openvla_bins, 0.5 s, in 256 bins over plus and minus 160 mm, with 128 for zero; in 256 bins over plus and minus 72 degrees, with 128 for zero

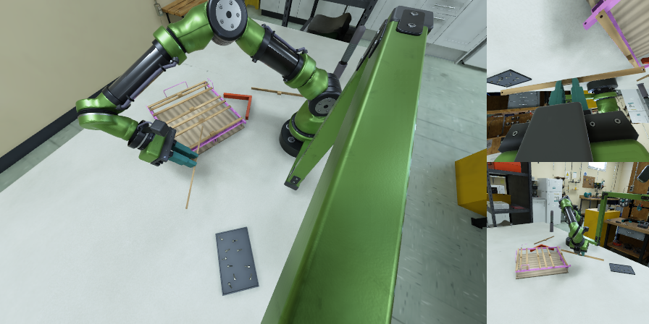R -151 -7 470, 63 39 67, 3 -88 48, 17. Camera 528, 0 -47 -88

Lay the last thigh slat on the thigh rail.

121 83 120 121 80 98 0
